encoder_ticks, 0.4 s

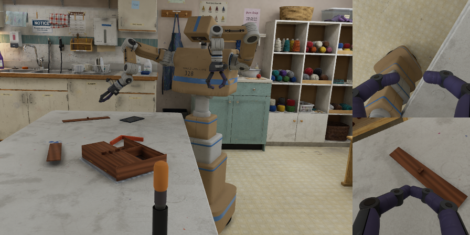R joints 116 35 -148 102 -74 -27 -29, 446 -536 136, 31 -67 -68, -95 -19 -25, 0, tips 0 -7 143, 0 3 142. L joints 132 22 -117 90 -83 36 -62, 415 245 281, -1 5 -100, 84 -53 -4, 32, tips 0 25 131, 0 -24 131. Torso joints 460. Base. Camera 2019 813 506, -87 -44 -23, -46 89 3
3366,2450,366,3211,1211,1738,1713,0,0,-7,143,0,3,142,3553,2294,712,3074,1100,2459,1347,32,0,25,131,0,-24,131,460,0,0,2048

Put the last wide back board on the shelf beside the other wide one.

3377,2649,359,3279,1352,1505,1272,0,0,14,131,0,-25,123,3554,2294,712,3076,1100,2458,1348,33,0,25,131,0,-24,131,460,0,0,2048
